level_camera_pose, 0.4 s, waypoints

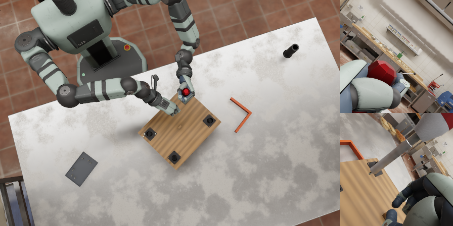R 10 1211 201, 20 97 -11, 85 -23 -47, 0, tips 15 30 91, 15 49 92, 5 36 62, -8 33 55. L 27 1041 200, -60 -10 -79, -80 7 60, 0, tips 31 -55 85, 16 -29 61, 5 -28 60, -7 -25 56. Base. Camera 1418, 0 99 15, 100 0 0
R502803300520597489585477453000t500500500i500500500m500500500r500500500 L507760300440490421420507560000t500500500i500500500m500500500r500500500 B500500500

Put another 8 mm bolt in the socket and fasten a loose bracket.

Lt498493496i501491485m500490489r499490487 B502507500
